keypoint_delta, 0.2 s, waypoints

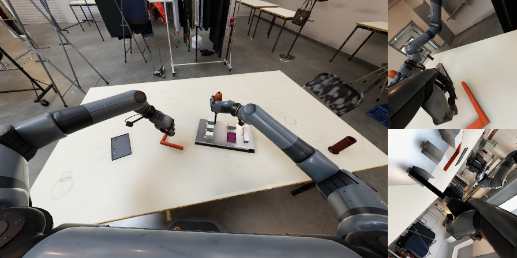R 107 435 573, -22 6 97, -97 3 -23, 0, tips 38 58 105, 24 37 69, 6 36 69, -13 33 63. L -127 524 402, 14 99 10, -95 10 31, 0, tips 18 -39 107, 24 -50 109, 6 -45 65, -13 -42 58. Base. Camera 603, 0 77 64, 100 0 0

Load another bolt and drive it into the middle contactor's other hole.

R499505500500498500500498500t499502499i499509487m502509489r501511491 L532491501529497490530491500t501497499i500504498m500500500r500500501 B500500500
